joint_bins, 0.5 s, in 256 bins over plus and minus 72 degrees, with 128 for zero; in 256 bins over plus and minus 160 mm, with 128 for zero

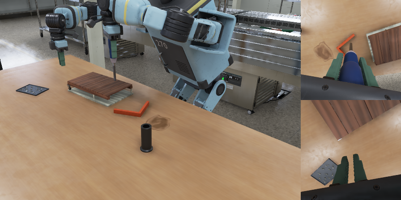R joints 125 35 -95 79 -85 90 -138, 601 -233 176, 0 0 -100, -1 100 0, 12. L joints 133 28 -84 100 -75 101 60, 477 105 287, 0 1 -100, -24 -97 -1, 34. Torso joints 382. Base. Camera 963 1119 619, -50 -75 -44, -83 55 0

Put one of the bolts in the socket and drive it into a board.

128 127 128 126 128 128 127 28 130 103 129 112 129 127 140 47 128 128 128 128
